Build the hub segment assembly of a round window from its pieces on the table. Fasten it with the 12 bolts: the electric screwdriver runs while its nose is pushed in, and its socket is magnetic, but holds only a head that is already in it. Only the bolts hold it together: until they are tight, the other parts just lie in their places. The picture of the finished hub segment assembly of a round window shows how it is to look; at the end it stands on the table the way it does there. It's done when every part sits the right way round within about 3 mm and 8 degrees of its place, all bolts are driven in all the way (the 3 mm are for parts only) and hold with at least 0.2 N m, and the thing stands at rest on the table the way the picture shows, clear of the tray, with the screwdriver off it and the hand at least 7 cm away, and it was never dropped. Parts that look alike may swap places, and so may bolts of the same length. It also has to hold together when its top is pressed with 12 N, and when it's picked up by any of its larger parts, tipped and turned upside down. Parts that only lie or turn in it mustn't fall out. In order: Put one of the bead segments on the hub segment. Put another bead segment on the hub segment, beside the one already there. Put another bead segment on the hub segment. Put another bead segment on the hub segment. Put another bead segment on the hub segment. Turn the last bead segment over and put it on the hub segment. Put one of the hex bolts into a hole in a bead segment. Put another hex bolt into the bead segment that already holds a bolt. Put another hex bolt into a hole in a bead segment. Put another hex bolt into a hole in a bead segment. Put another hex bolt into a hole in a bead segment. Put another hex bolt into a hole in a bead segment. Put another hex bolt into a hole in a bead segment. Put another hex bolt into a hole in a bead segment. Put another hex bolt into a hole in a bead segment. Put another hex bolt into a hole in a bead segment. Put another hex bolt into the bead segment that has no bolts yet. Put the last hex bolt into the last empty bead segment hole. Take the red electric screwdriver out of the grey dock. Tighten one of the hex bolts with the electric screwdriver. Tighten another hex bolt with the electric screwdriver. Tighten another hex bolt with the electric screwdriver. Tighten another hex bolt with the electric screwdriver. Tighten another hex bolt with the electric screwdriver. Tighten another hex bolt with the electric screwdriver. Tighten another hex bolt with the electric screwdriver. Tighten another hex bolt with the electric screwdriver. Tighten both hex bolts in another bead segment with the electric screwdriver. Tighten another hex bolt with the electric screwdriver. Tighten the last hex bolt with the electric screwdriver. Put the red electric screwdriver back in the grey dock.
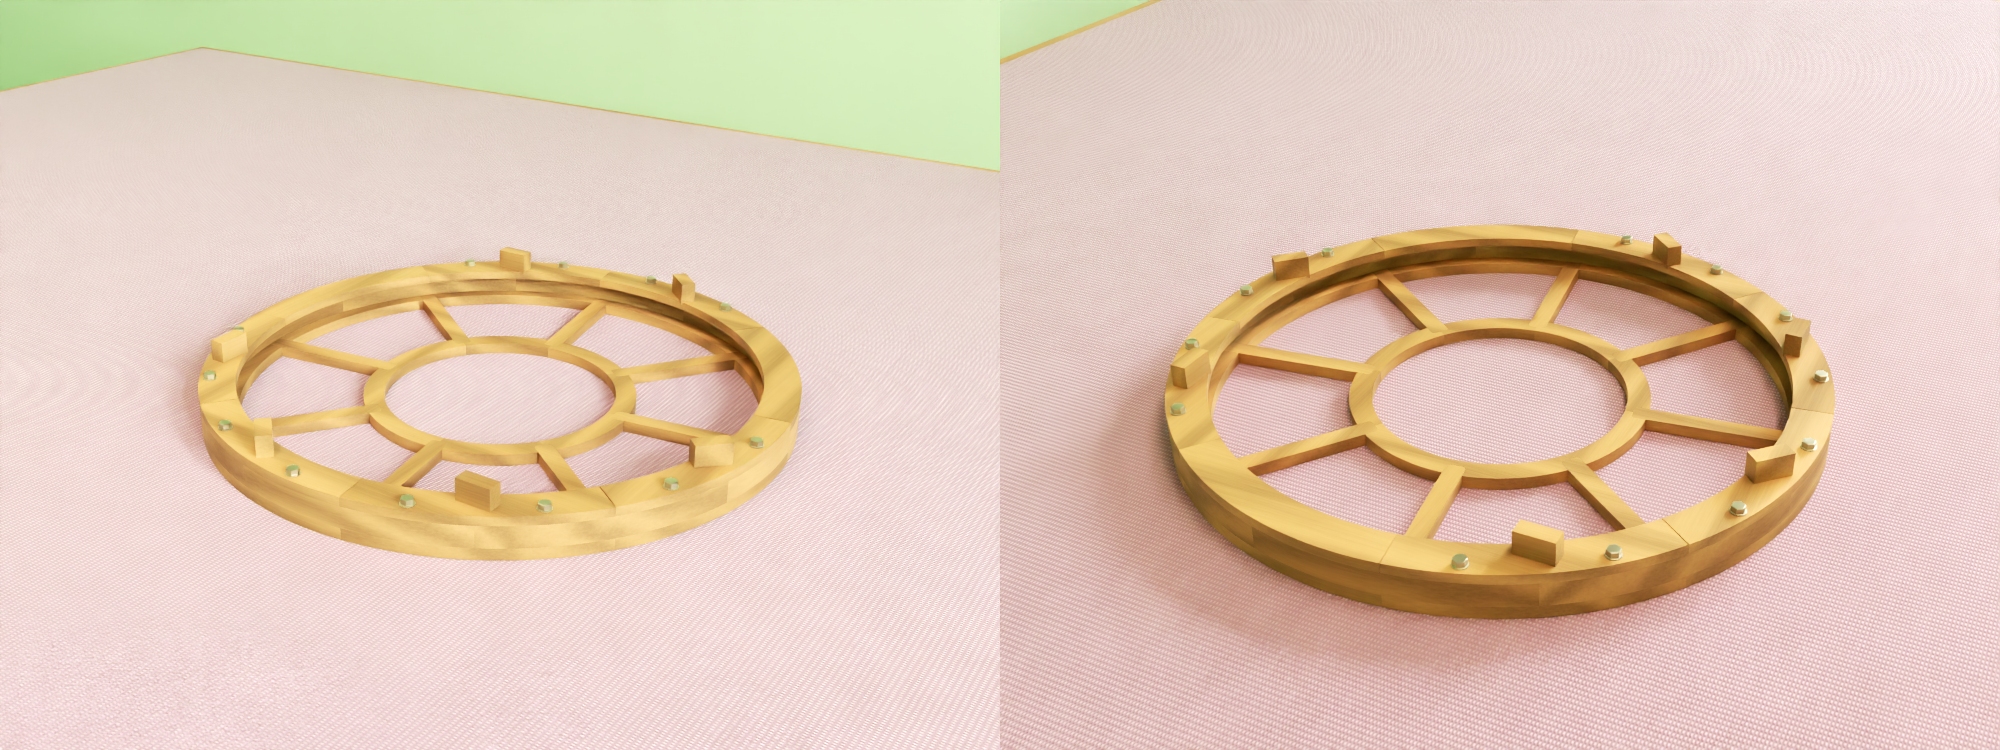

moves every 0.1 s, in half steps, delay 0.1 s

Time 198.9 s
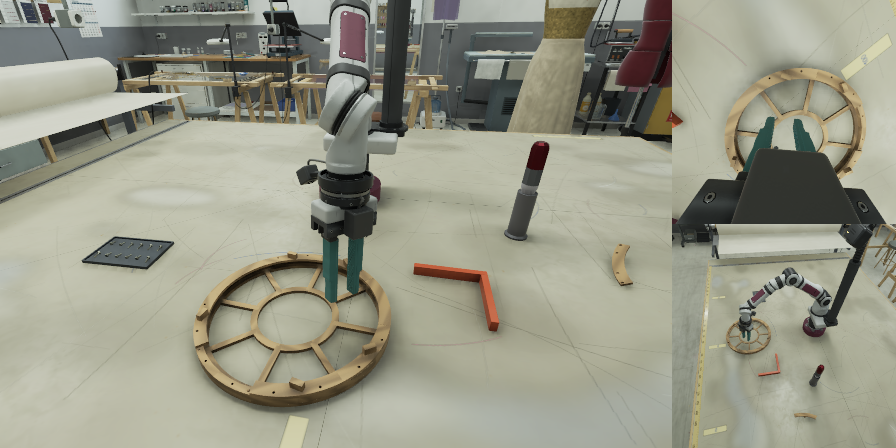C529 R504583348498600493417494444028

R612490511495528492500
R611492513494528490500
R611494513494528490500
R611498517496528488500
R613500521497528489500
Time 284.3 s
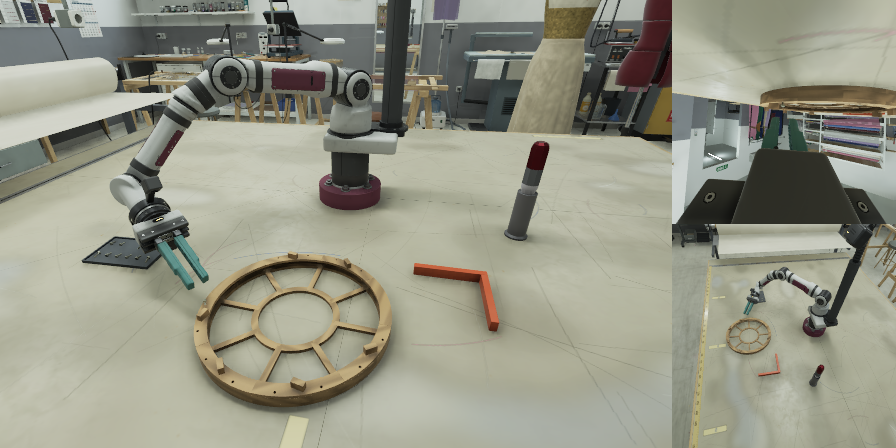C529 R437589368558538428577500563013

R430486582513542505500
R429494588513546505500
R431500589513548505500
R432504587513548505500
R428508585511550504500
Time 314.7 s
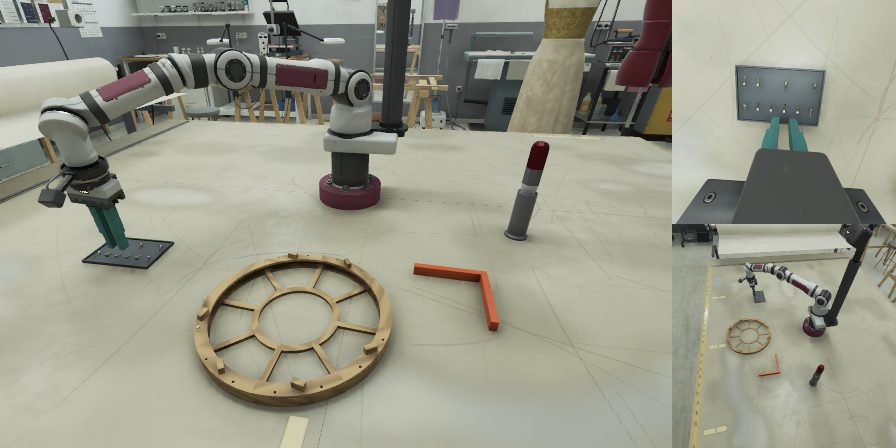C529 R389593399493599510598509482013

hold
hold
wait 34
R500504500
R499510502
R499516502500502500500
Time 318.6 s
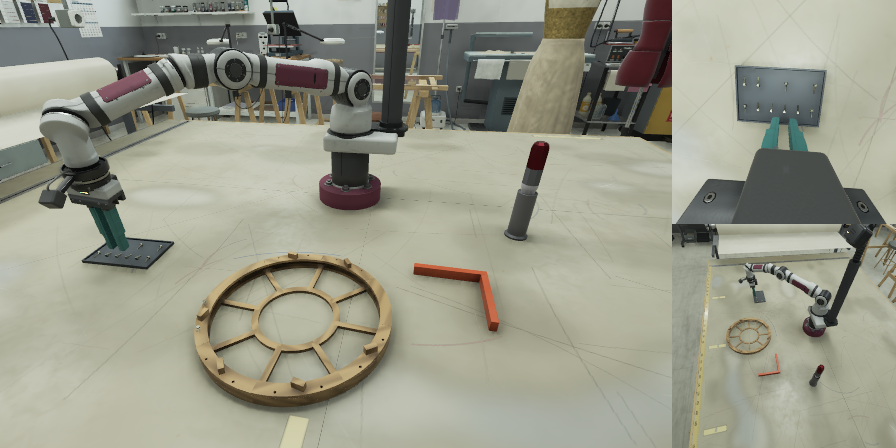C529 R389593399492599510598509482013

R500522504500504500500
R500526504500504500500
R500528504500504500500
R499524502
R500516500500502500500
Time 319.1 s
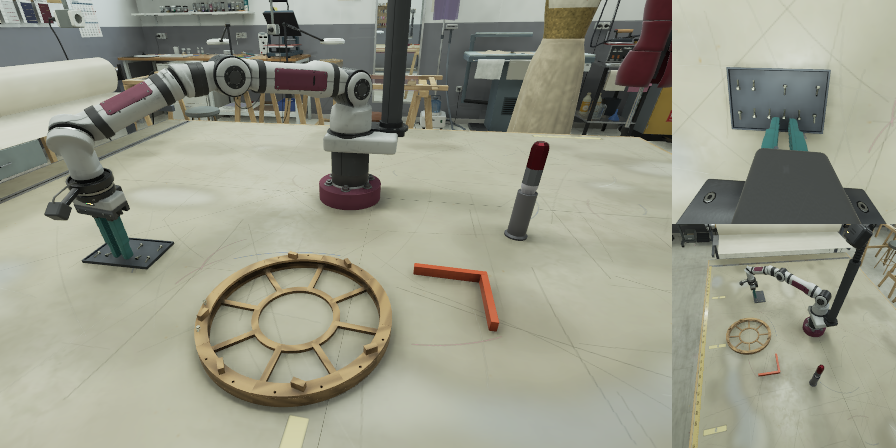C529 R389599400493599510597509479013

R498508499
R499506502
hold
hold
hold
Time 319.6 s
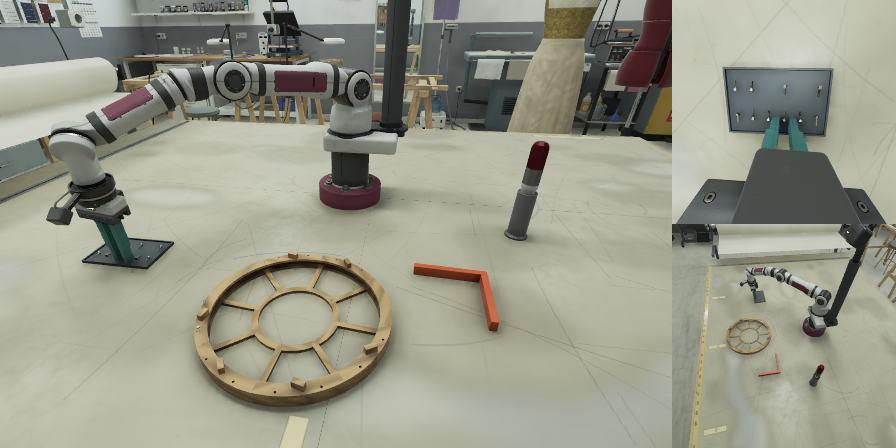C529 R389601400493599510597509478013

R500502500502500501487
hold
hold
R499502502
hold
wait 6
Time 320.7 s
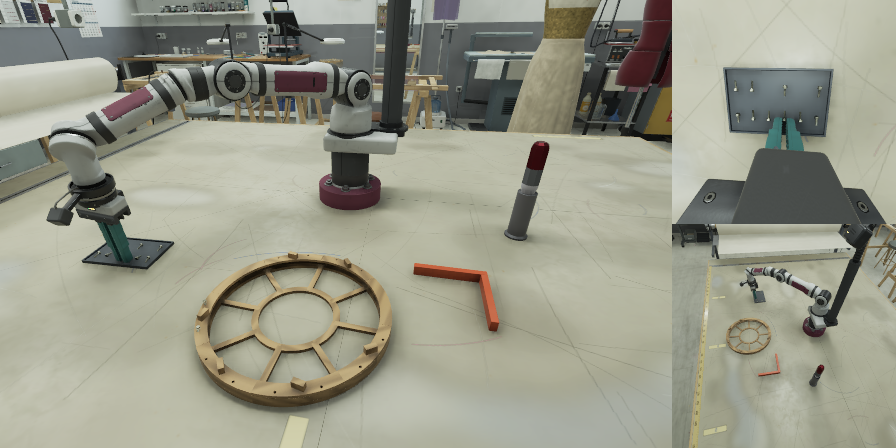C529 R389601401492599511597510478006

hold
R500500500
R502494501
R503482499498500499500
R505466496497498498500
R507454488493494496500
R518450469485488491500
R532454450476480486500
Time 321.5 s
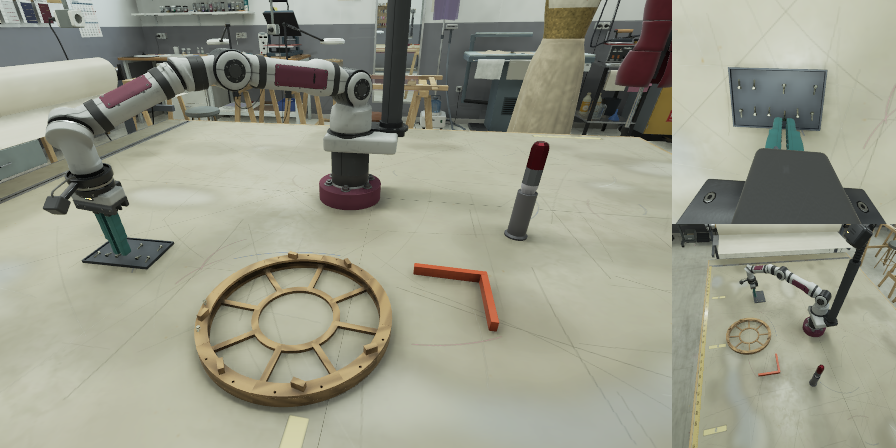C529 R390595400493599508598508480006

R551464426462472482500
R564474405452466478500
R570478395445468479500
R569478392441472481500
R572478391439478485500
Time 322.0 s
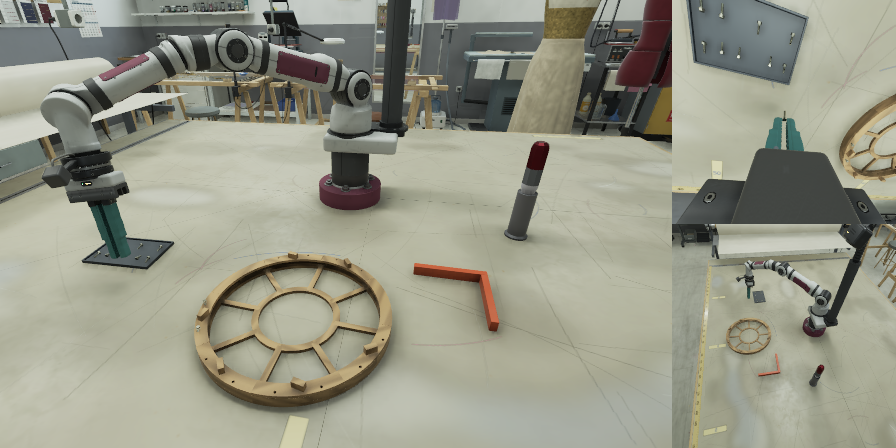C529 R404586378512595472599490507006

R574480392440482487500
R572482399441492493500
R568482406444500497500
R566482413451510501500
R567486419460516504500
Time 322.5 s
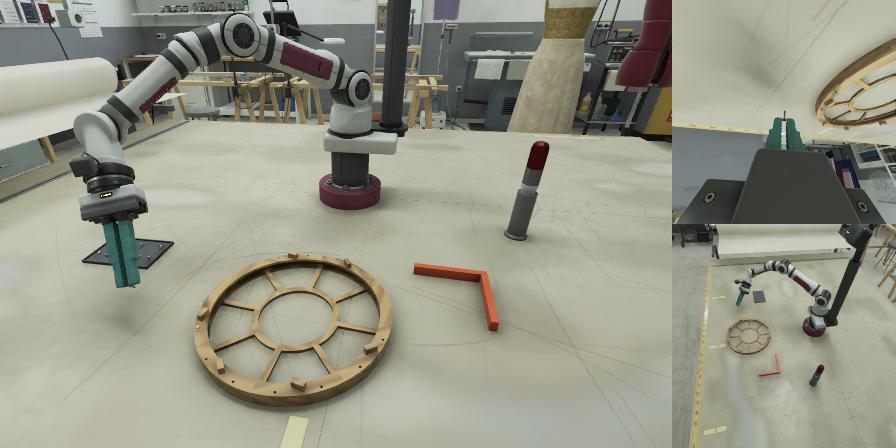C529 R420583354521573435597490521006

R566492428471522506500
R563500437480526507500
R560510450493530508500
R560520461502532508500
R562528474512532507500
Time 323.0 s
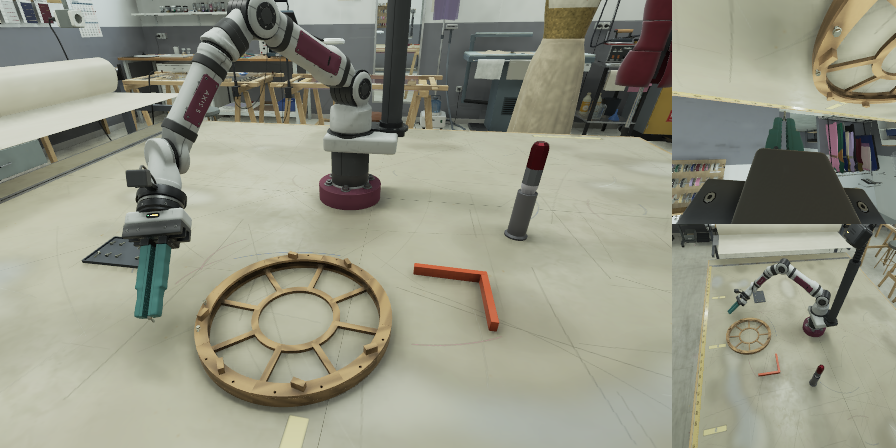C529 R438582335500557418600500500006

R560534485519528504500
R552536491520522502500
R540534496515516502500
R523526500509510501500
R509516501505504499500
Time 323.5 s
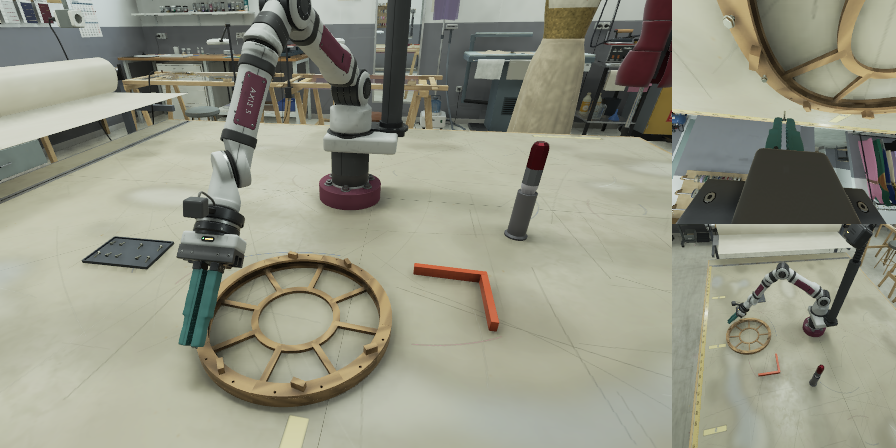C529 R451591332483567428598505481006

R502508501
hold
hold
hold
hold
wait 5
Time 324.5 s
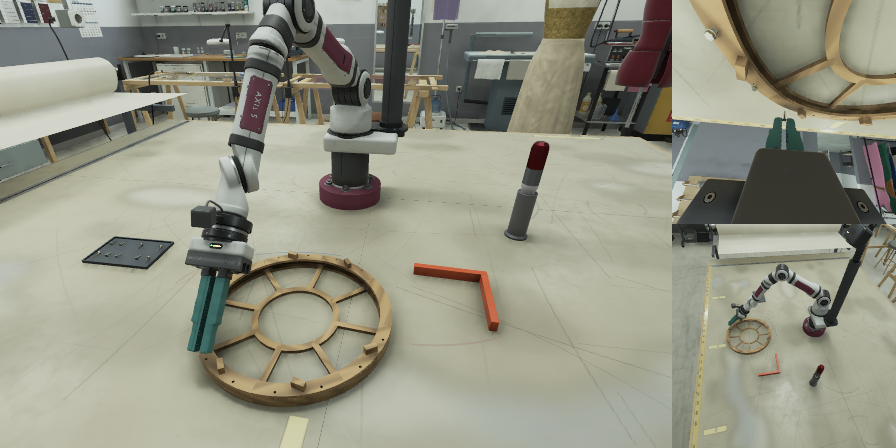C529 R452592333483568429598504480006

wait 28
R500506500499502497500
R498512499497504493500
R498512499497504493500
R500510500
R500508500
R500506500
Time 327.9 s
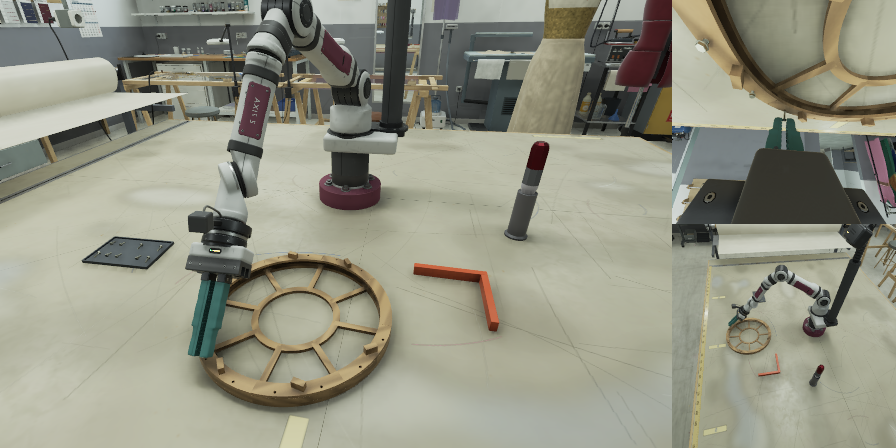C529 R452595332483568428598501478006

R500504500497500501500
R501502498492500502500
R503502499482500503500
R502502501474500505500
R502502504466498506500
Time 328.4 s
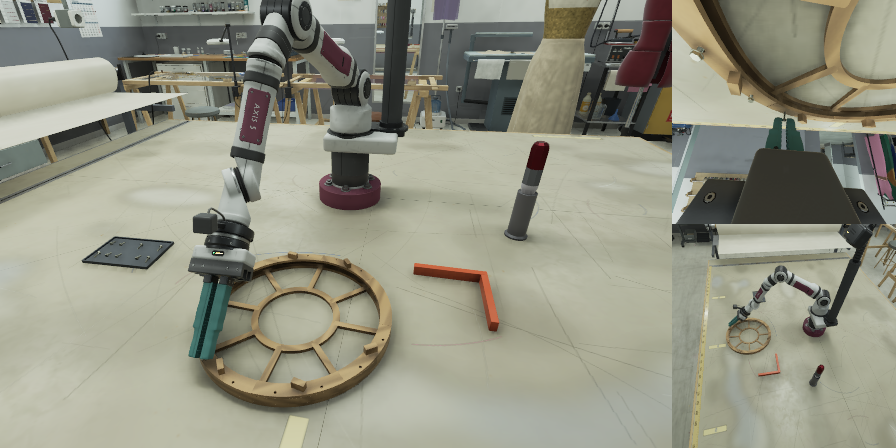C529 R452595332482563424598501478006

R501504505465498507500
R500504504468500507500
R500502504474500505500
R501500503482500503500
R501502503487500502500
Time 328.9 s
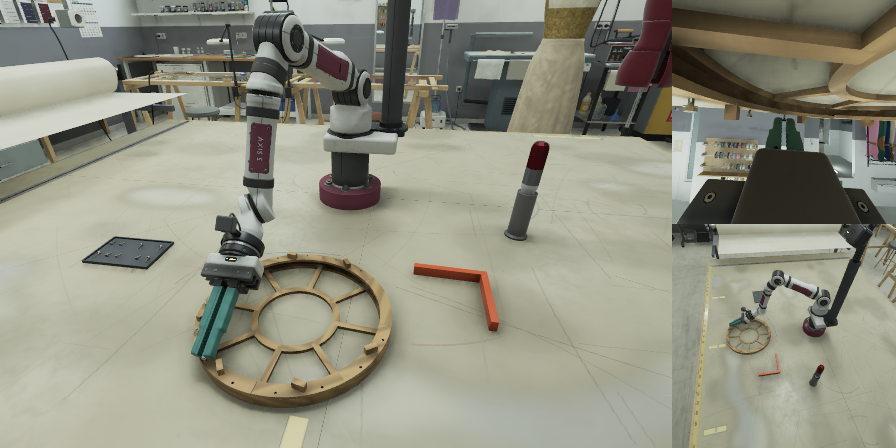C529 R452596333480538410598500478006

hold
R502500501
hold
hold
R500500500
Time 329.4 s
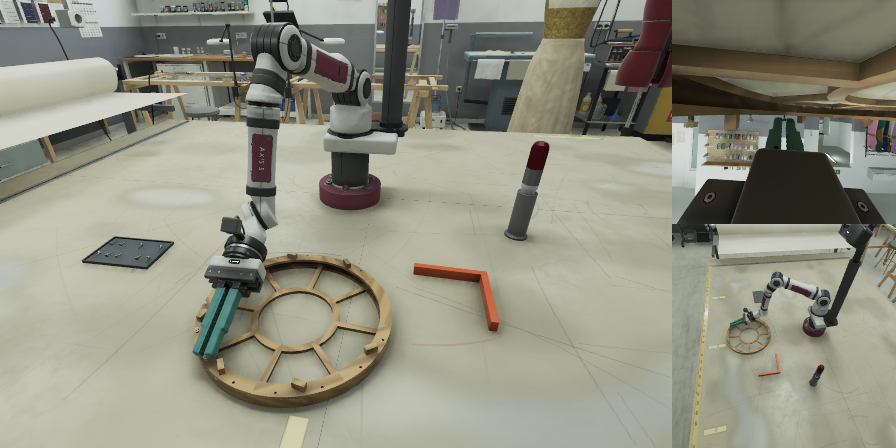C529 R452596333480533408598500478006

hold
hold
hold
hold
hold
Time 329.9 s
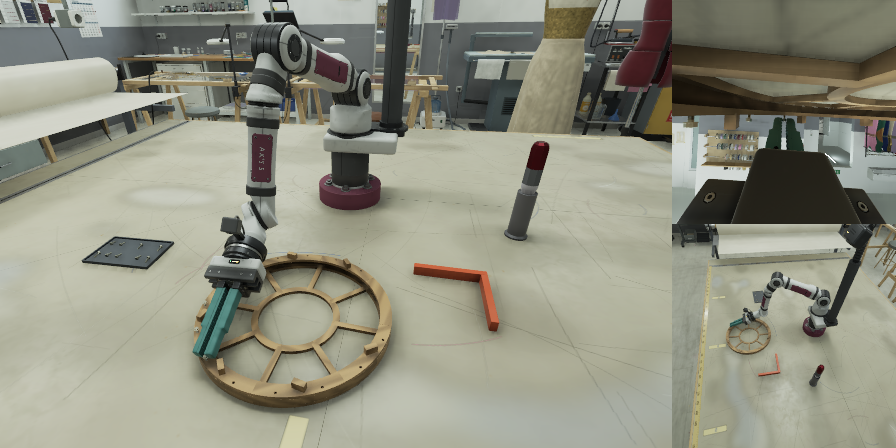C529 R452596333480533408598500478006

hold
hold
hold
hold
hold
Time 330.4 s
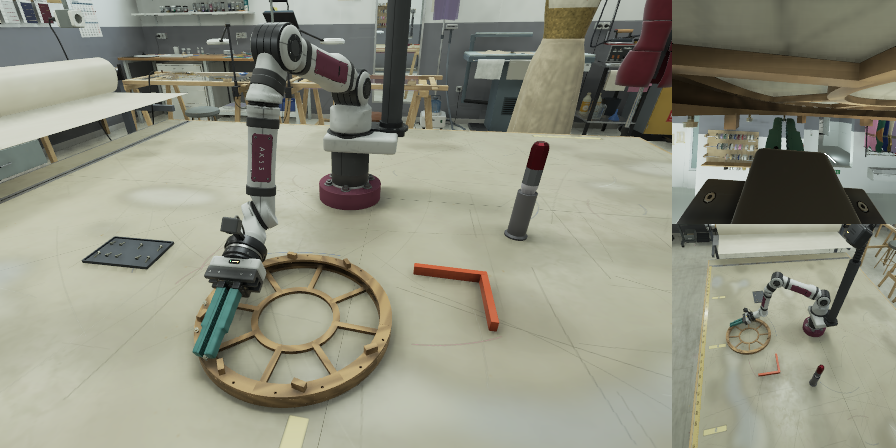C529 R452596333480533408598500478006

hold
hold
hold
hold
hold
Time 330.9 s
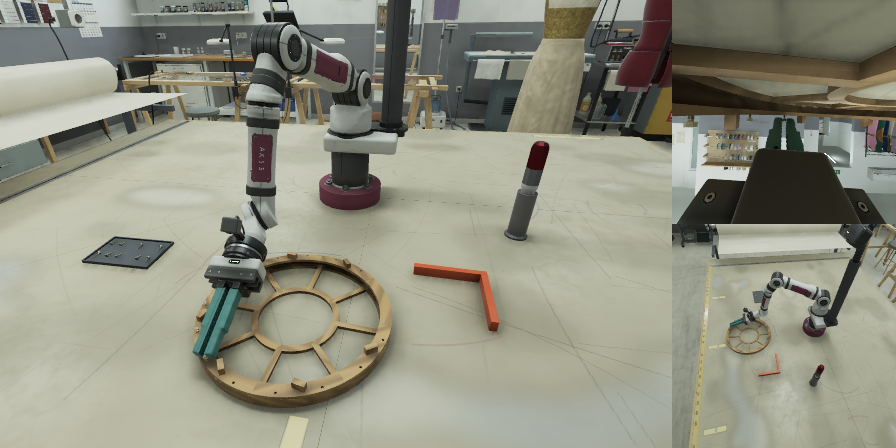C529 R452596333480533408598500478006

hold
hold
hold
hold
hold
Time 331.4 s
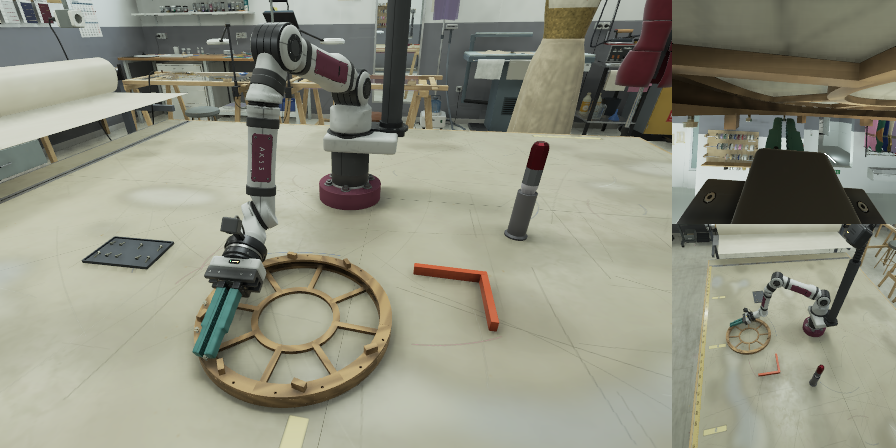C529 R452596333480533408598500478006

hold
hold
hold
hold
hold
